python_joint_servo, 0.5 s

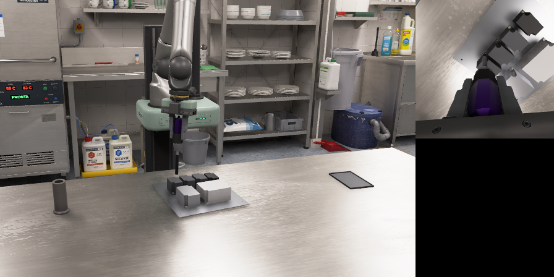R joints -13 22 -22 132 14 23 20, 421 -55 192, 8 -6 -100, 63 77 0, 31. Torso joints 585. Base. Camera 1755 -408 595, -91 31 -29, 32 95 2
arm.servo_j([-0.234, 0.386, -0.389, 2.310, 0.239, 0.400, 0.357])
arm.gripper.move(0.031)
torso.move(0.585)
base.move(0.000, 0.000, 0.000)

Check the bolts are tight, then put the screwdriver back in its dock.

arm.servo_j([-0.141, 0.486, -0.303, 2.286, 0.309, 0.334, 0.283])
arm.gripper.move(0.000)
